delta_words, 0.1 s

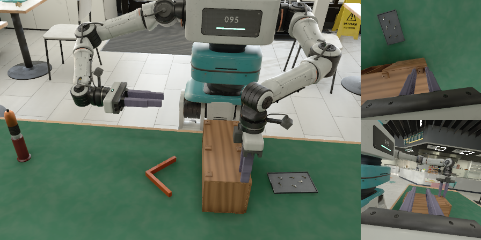R -62 546 900, 100 0 -10, -10 0 -100, 34. L 194 664 685, 0 100 0, -6 0 -100, 30. Base. Camera 813, 1 57 82, 100 -1 0

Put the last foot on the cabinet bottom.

R right 0 tipaway 0 L up 1 tipaway 0 open 5 B500500500
